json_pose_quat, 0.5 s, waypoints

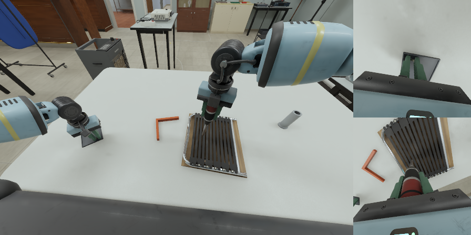R 507 -94 196, -3 1 -100, -32 -95 0, 37. L 469 436 16, 0 0 -100, -56 83 0, 11. Base. Head 5 50. Camera 197 6 533, 64 5 -76, 8 -100 0
{"right": {"position": [0.507, -0.094, 0.196], "rotation": [0.004, -0.987, 0.161, 0.016], "gripper": 0.037}, "left": {"position": [0.469, 0.436, 0.016], "rotation": [0.002, 0.294, -0.956, 0.001], "gripper": 0.011}, "base": [0.000, 0.000, 0.000], "head": [0.085, 0.867]}

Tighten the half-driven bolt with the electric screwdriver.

{"right": {"position": [0.396, -0.077, 0.197], "rotation": [0.005, -0.985, 0.169, 0.020], "gripper": 0.025}, "left": {"position": [0.472, 0.442, 0.024], "rotation": [0.001, 0.142, -0.990, 0.001], "gripper": 0.000}}
